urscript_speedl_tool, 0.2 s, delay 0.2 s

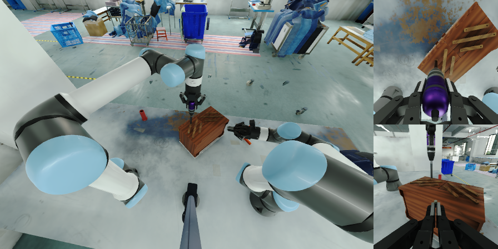R 274 626 438, -94 15 31, 32 0 95, 2. L 28 488 499, -2 100 -1, 99 1 -15, 36. Camera 856, 0 80 60, 100 0 0

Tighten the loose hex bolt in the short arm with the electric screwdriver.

speedl(in_tool([0.000, 0.000, 0.000, 0.00, 0.00, 0.00]), a=5) # right
rq_move(251) # right
speedl(in_tool([0.003, -0.001, 0.010, 0.00, 0.00, 0.00]), a=5) # left
rq_move(178) # left
